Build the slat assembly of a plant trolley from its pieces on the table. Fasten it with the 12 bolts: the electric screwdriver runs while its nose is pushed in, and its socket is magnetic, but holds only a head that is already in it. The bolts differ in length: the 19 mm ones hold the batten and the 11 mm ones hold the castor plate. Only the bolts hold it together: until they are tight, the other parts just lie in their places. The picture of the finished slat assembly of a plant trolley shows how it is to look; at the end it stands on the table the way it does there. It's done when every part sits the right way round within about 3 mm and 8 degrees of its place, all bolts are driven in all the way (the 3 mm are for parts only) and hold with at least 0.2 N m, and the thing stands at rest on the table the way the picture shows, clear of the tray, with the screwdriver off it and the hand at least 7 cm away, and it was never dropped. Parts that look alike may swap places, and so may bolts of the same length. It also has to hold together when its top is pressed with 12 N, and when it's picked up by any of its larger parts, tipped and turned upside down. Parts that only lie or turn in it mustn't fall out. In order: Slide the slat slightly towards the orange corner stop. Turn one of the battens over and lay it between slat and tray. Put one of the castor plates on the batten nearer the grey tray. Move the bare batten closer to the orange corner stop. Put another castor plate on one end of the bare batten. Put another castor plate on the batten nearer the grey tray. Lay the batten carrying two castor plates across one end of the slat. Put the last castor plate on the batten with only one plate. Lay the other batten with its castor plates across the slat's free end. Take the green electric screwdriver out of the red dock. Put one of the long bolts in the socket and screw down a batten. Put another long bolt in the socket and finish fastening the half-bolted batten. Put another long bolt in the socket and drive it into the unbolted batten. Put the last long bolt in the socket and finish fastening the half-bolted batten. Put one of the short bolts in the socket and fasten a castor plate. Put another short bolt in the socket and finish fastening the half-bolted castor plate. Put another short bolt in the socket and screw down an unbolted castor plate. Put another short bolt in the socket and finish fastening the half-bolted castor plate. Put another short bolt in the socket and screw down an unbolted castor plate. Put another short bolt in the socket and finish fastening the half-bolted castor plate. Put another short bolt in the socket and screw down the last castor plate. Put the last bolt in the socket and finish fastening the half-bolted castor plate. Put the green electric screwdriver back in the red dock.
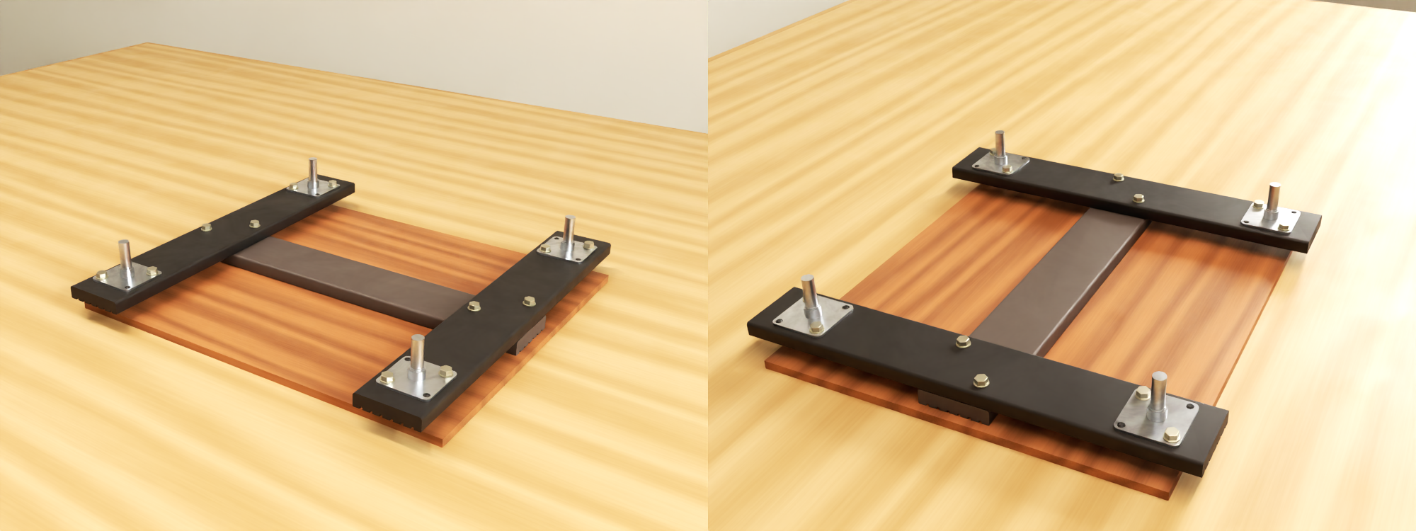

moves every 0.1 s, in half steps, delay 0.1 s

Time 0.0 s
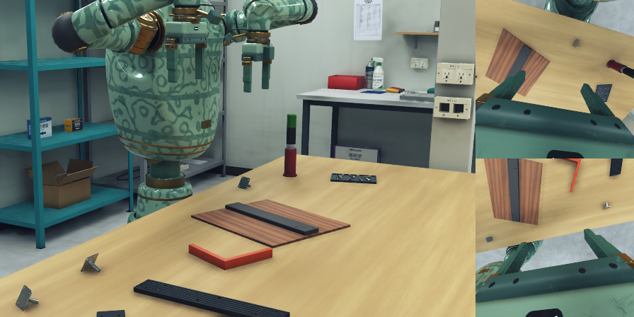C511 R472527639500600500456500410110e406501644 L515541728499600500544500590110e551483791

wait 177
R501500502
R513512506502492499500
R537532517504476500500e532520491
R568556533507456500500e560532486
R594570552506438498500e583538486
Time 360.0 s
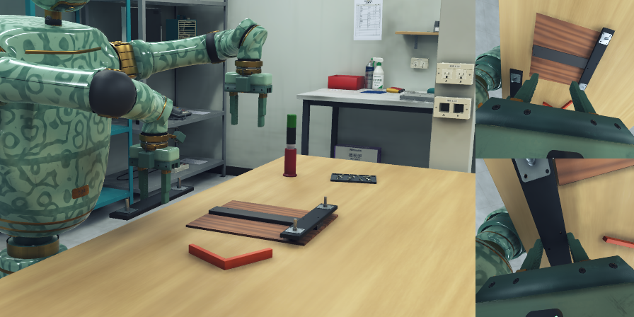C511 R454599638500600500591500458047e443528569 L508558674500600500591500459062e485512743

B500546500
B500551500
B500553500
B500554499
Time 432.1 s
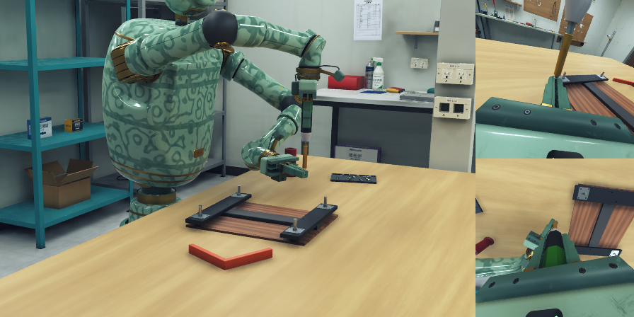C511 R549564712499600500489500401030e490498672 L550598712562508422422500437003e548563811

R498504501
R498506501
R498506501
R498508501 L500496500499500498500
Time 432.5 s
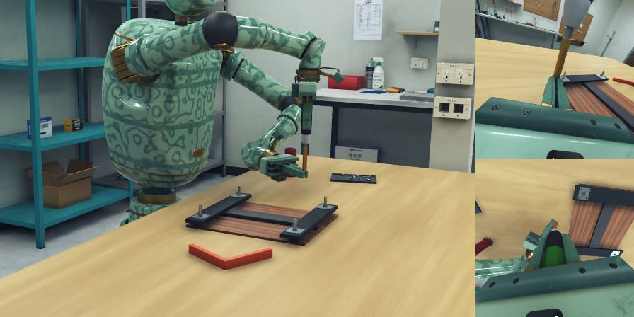C511 R549566712500600500489500401030e490499672 L549598712562508422422499437003e548563811

R498508501
hold
hold
hold
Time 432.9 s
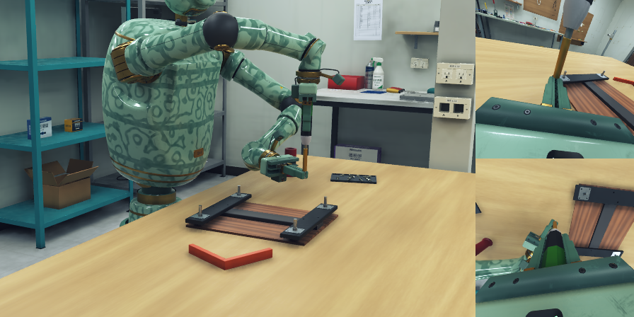C511 R549566712500600500489500401030e490499672 L550599712562509422422500437003e548563811

hold
hold
hold
hold
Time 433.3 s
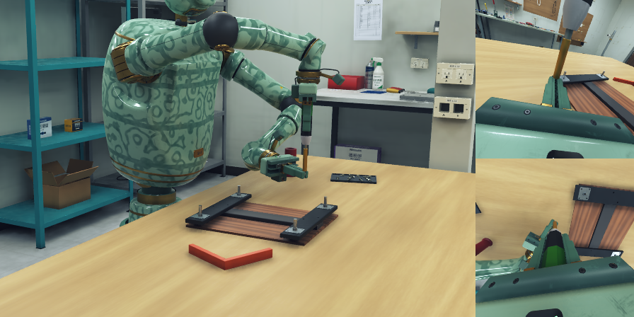C511 R549566712500600500489500401030e490499672 L550598712562508422422500437003e548563811

R498500501
R498496501
R497494502
R497494502
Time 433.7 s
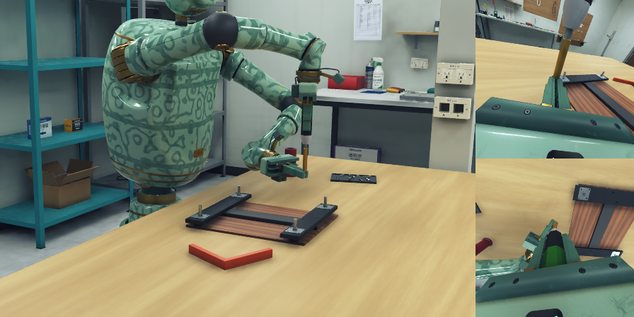C511 R550566712500600500490500401030e490499672 L550598712562508422422500437003e548563811

hold
R498496501
hold
hold
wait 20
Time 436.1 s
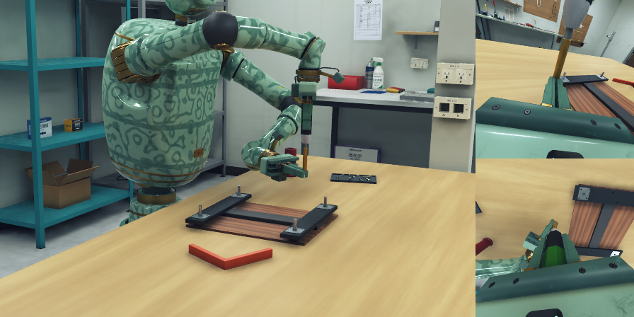C511 R549565712500600500489500401030e490499672 L550598712562507422422500437003e548563811

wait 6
L498500501500500500515
L498500501500500500513
hold
hold
hold
hold
hold
R498496501
R498492501
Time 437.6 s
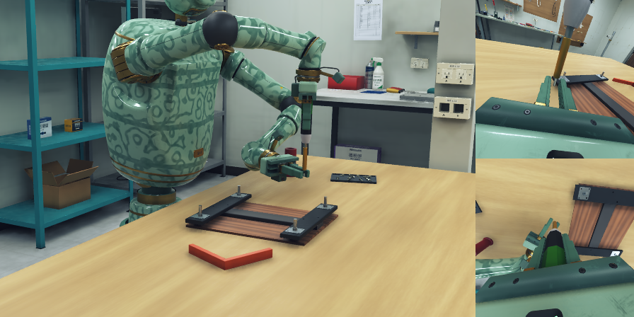C511 R549565712499600500489500401030e490499672 L550598712562507422422500437016e548563811

R498486501
R498478501 L498500501500500500496
R494470499 L494500506
R491464496 L490498514501500502500
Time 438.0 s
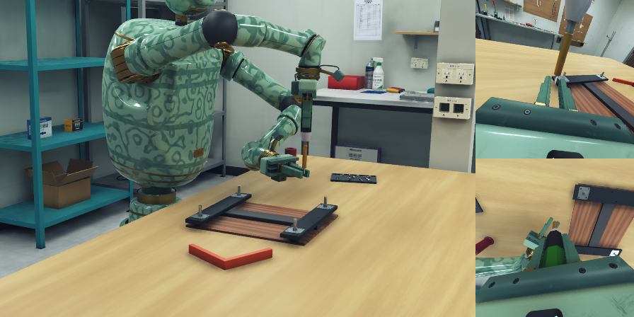C511 R549563712499600500489500401030e490498672 L549598712562507422422500437013e548563811

R478466491 L494498528503498508500
R459474481 L505502542505498518500e513484536
R439486470 L522508557509496530500
R422494462 L536510569512494542500
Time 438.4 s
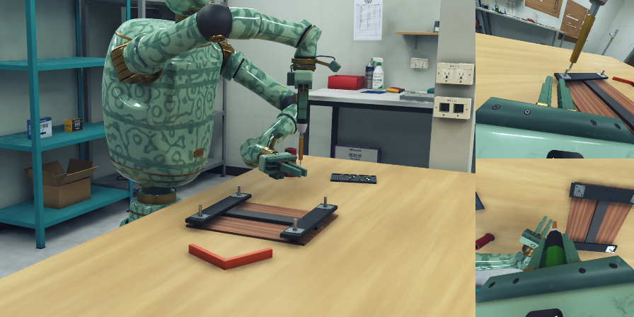C511 R545557710500600500489500401030e485494669 L549598717562513423423496437012e549562816

R410500455 L549514578515490550500e529440581
R405502451 L552516583518488555500
R403504450 L556514585521486555500
R400502450 L558512589521482555500
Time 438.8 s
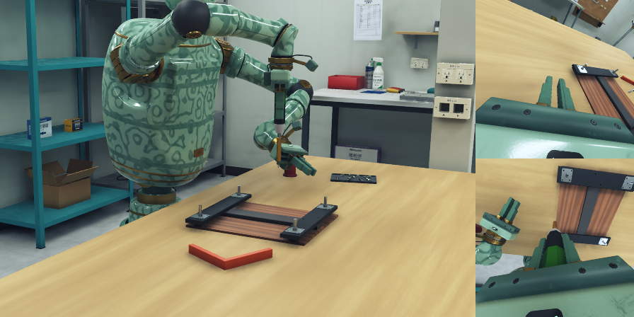C511 R528557701500600501489501401030e471492657 L558602733558541429431478431012e555550831

R403500450 L558512589521480553500e509416563
R404500449 L557514591523476552500
R404502449 L557514591525474551500
R405504451 L556514592526472550500
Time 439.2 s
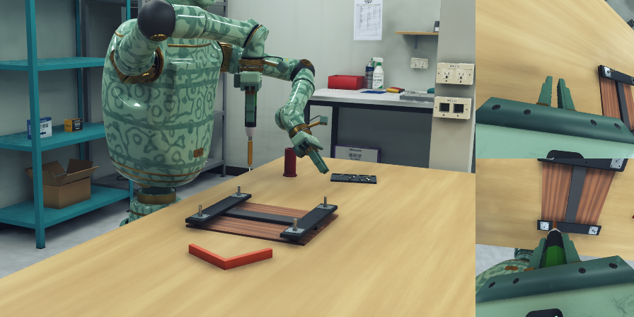C511 R508558691500600501489501401030e451494646 L570604751545570445453467418012e557534845

R411510457 L555510595528470548500
R425518464 L555508595529468546500e498450508
R446528475 L556508592531466542500
R470536486 L553508592533466541500
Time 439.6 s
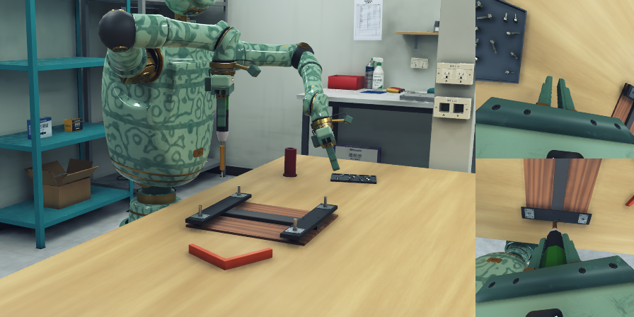C511 R490560682500600501489501401030e431501640 L581607770527591468482472406012e556521850

R484542493 L549508582532470536500
R493546497 L544512574529474531500
R496544500 L533518557524480523500
R498540501 L522522538516486514500
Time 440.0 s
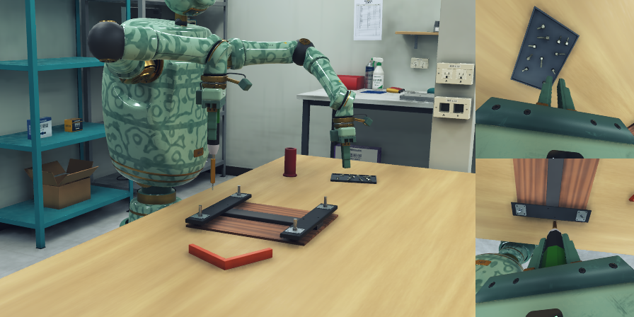C511 R486569680499600501489500401030e427506639 L592609787507599492508491401012e557519847

R498530501 L509520522511492507500e503524489
R501520502 L504516510
R501508502 L500510504
R498502501
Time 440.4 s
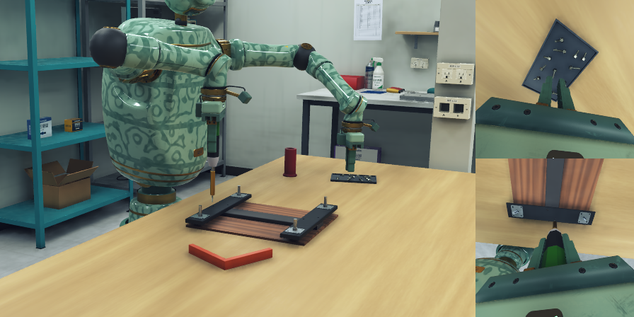C511 R486576680499600501489500401030e428509638 L595613792500600500516500401012e558523844

hold
hold
hold
hold
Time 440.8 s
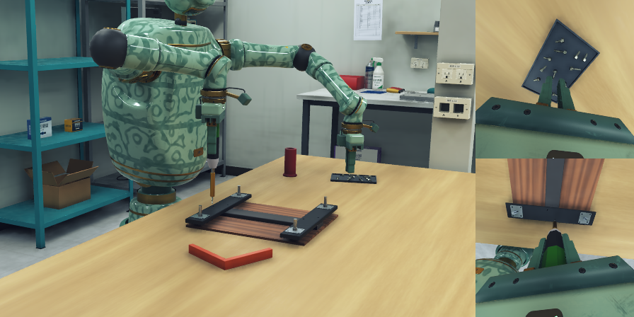C511 R486577680499600501489501401030e428510638 L595613792500600500516500401012e558523844

R500496500
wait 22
R500500500
R502502499
R502504499
R502502499497502499500
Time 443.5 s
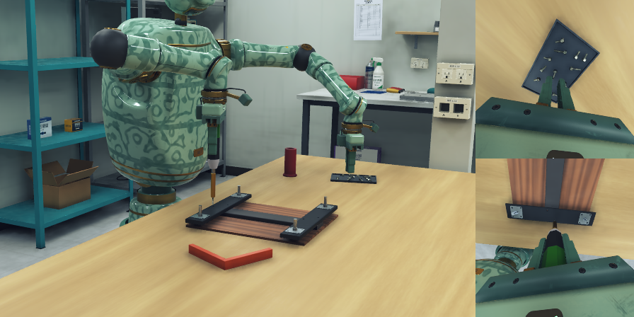C511 R487577680499600501489501401030e428510638 L595613792500600500516500401012e558523844

R500502500
R498502501500500500500
R497504499
R497504499
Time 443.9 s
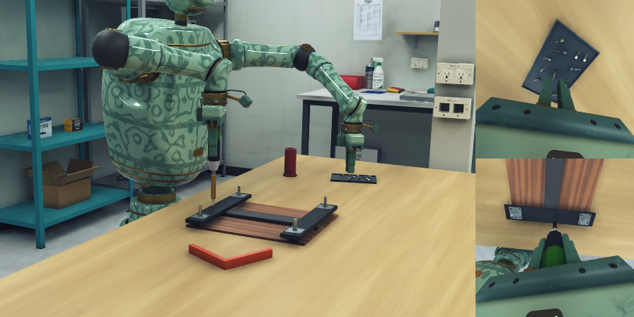C511 R487579679499600500489500401030e429510638 L595613792500600500516500401012e558523844

R497506499
R498506501
R500506500
hold
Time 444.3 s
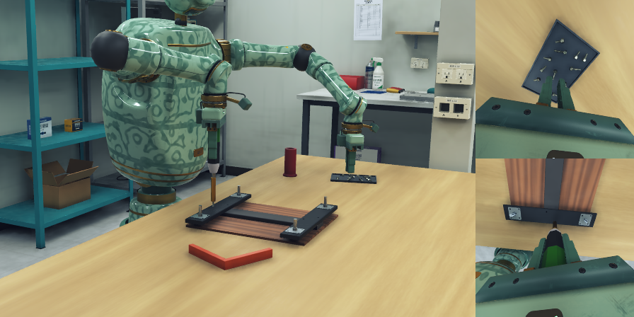C511 R487580679500600500489500401030e429511638 L595613792500600500516500401012e558523844

R497502499
R497502499
R498504501
hold
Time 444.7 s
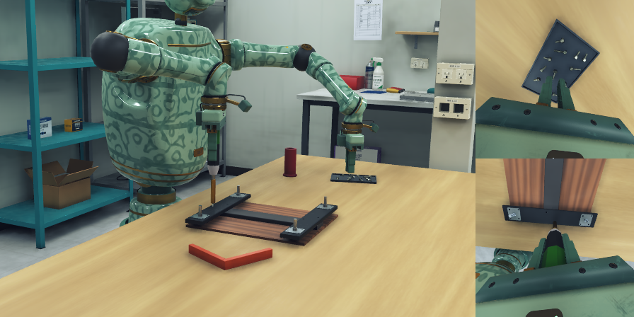C511 R486581679500600500489500401030e429512638 L595613792500600500516500401012e558523844

R498502501
R500498500
hold
hold
R498498501
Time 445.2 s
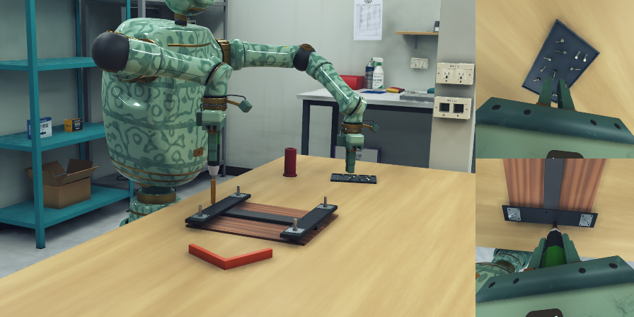C511 R487582679499600500489500401030e429512638 L595613792500600500516500401012e558523844

hold
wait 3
R498496501
R499494503
R501492502
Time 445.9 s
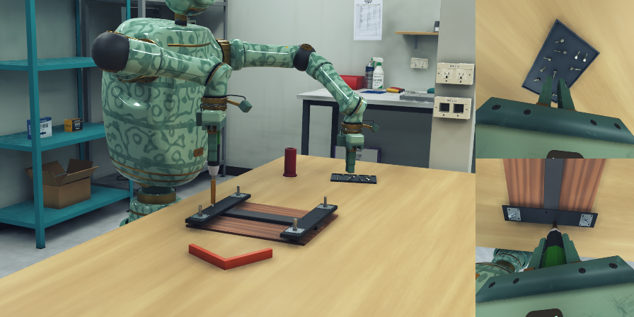C511 R486582679499600500489500401030e429512638 L595613792500600500516500401012e558523844

R501494502
hold
hold
R499500498
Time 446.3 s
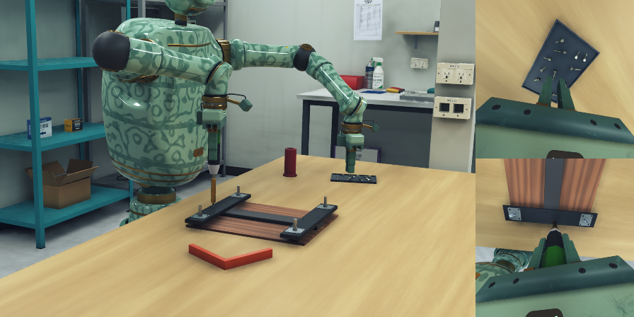C511 R487581679499600500489500401030e429511638 L595613792500600500516500401012e558523844

hold
R498502501
hold
R498502501
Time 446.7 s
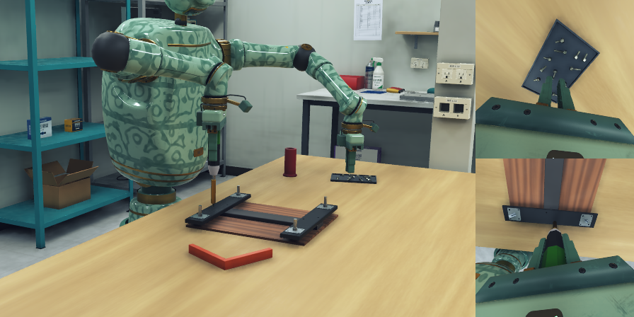C511 R487581679499600500489500401030e429512638 L595613792500600500516500401012e558523844

R500504500
R500498500
hold
hold
hold
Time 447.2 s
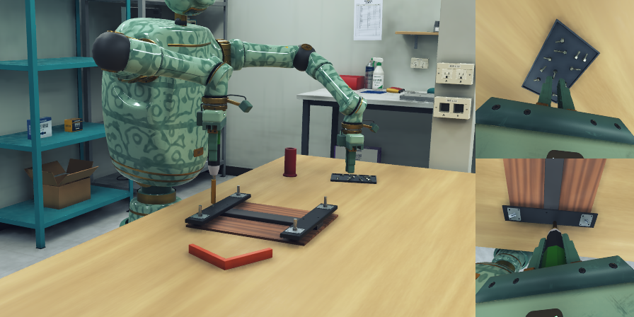C511 R487582679499600500489500401030e429512638 L595614792500600500516500401012e558523844

hold
R498498501
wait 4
R500502500
R500506500
R498508501
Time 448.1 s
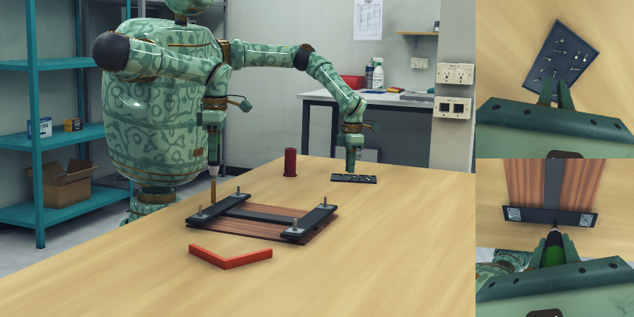C511 R487582679499600500489500401030e429512638 L595613792500600500516500401012e558523844

hold
hold
hold
R499506498
